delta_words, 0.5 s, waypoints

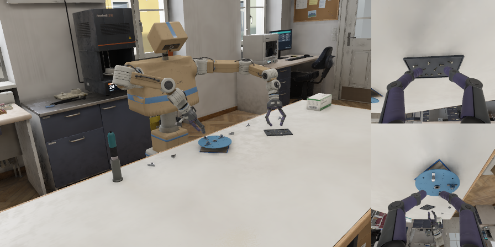R 43 514 1465, 46 84 28, -52 0 86, 28, tips 0 -22 146, 0 22 147. L 507 599 1736, -2 90 -43, 100 0 -5, 44, tips 0 30 146, 0 -30 146. Base. Camera 643, -2 31 95, 100 7 0

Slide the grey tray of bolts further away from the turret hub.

R right 0 open 1t500499499i500500500 L right 3 down 20 near 1 tipaway 0 open 1t500500500i500500500
